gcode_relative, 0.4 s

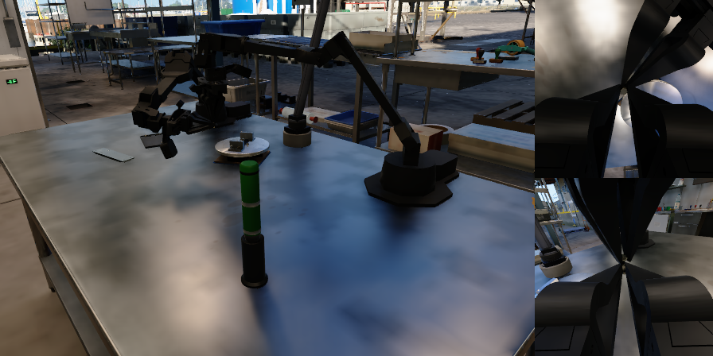R 365 27 144, -70 71 -13, 71 70 0, 3. L 355 34 166, 0 0 -100, -26 -97 0, 8. Camera 915 945 438, -58 -71 -40, -77 64 -3

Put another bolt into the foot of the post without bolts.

T1 G91 G1 X0.3 Y0.2 Z1.6 A0.0 B0.0 C0.0 S17.9
T2 G91 G1 X-1.1 Y-0.6 Z0.2 A0.0 B0.0 C0.0 S0.0
